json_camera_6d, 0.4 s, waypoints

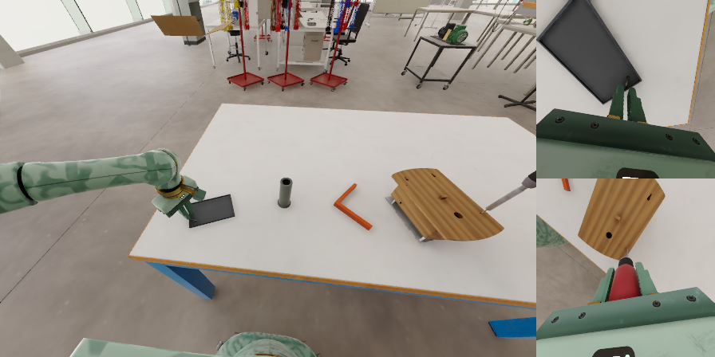R 591 -25 365, -2 66 75, 59 -60 54, 35. L -254 112 571, 0 67 74, -52 63 -58, 8. Base. Head 6 48. Camera 1295, 0 -67 -74
{"right": {"position": [0.591, -0.025, 0.365], "rotation": [-0.808, -0.452, 0.377, 0.588, -0.599, 0.543], "gripper": 0.035}, "left": {"position": [-0.254, 0.112, 0.571], "rotation": [0.855, 0.385, -0.346, -0.518, 0.630, -0.578], "gripper": 0.008}, "base": [0.000, 0.000, 0.000], "head": [0.096, 0.833]}

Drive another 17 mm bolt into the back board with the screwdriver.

{"right": {"position": [0.591, -0.023, 0.366], "rotation": [-0.808, -0.452, 0.377, 0.588, -0.599, 0.543], "gripper": 0.024}, "left": {"position": [-0.254, 0.112, 0.571], "rotation": [0.855, 0.385, -0.347, -0.518, 0.630, -0.578], "gripper": 0.018}, "base": [0.000, 0.000, 0.000], "head": [0.096, 0.833]}
